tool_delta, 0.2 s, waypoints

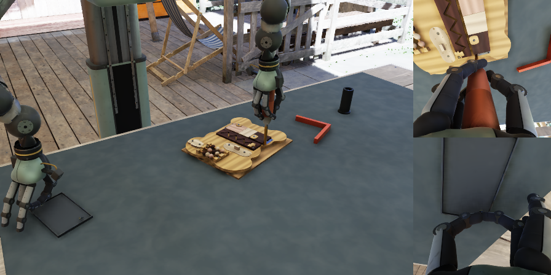R -430 622 738, -3 100 -8, -36 -9 -93, 0, tips 0 -7 128, 23 86 141, 0 6 129, -23 86 141. L 195 509 1047, 9 100 2, 85 -9 52, 27, tips 0 15 144, 23 0 146, 0 -30 146, -23 -1 145. Base. Camera 644, 0 50 87, 100 0 0

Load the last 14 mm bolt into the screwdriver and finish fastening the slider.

R500500500t500502498i500499500m500497498r500500500 L501500504500500500485t500483492i500499500m500528491r500499500 B500500500
